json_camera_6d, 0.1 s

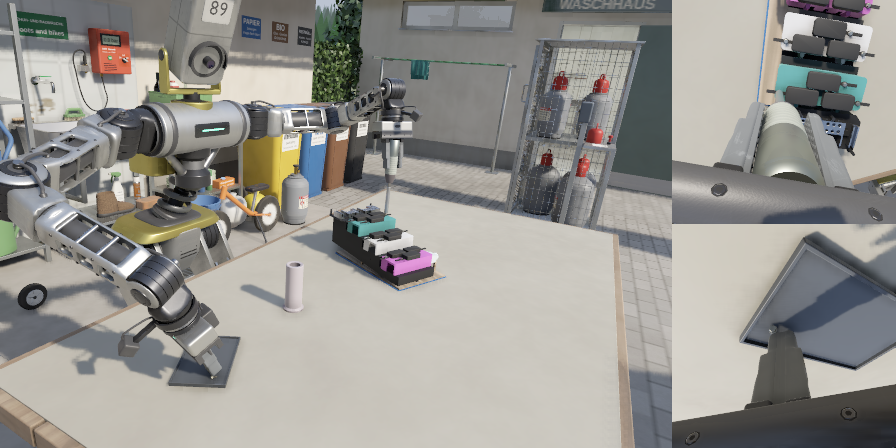R -214 246 794, 24 77 59, -70 -28 66, 0. L 164 -173 1326, 2 99 17, -85 11 -51, 34. Base. Camera 526, 7 -94 -32
{"right": {"position": [-0.214, 0.246, 0.794], "rotation": [-0.674, 0.566, -0.475, -0.699, -0.281, 0.657], "gripper": 0.000}, "left": {"position": [0.164, -0.173, 1.326], "rotation": [0.519, 0.133, -0.844, -0.854, 0.108, -0.509], "gripper": 0.034}, "base": [0.000, 0.000, 0.000]}

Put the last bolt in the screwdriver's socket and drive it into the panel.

{"right": {"position": [-0.214, 0.241, 0.792], "rotation": [-0.674, 0.566, -0.474, -0.699, -0.281, 0.658], "gripper": 0.014}, "left": {"position": [0.164, -0.174, 1.325], "rotation": [0.520, 0.133, -0.844, -0.854, 0.108, -0.509], "gripper": 0.024}, "base": [0.000, 0.000, 0.000]}
